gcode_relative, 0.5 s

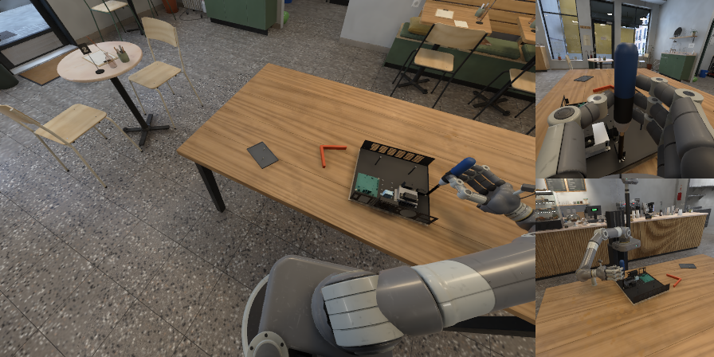R 560 -401 180, 56 83 4, 83 -56 -1, 26, tips 0 -27 175, 30 23 178, 0 22 178, -30 22 178. Base. Head 12 56. Camera 10 171 782, 55 12 -83, 21 -98 0

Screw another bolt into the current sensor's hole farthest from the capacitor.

G91 G1 X-0.3 Y0.5 Z11.8 A0.0 B0.0 C0.0 S11.2
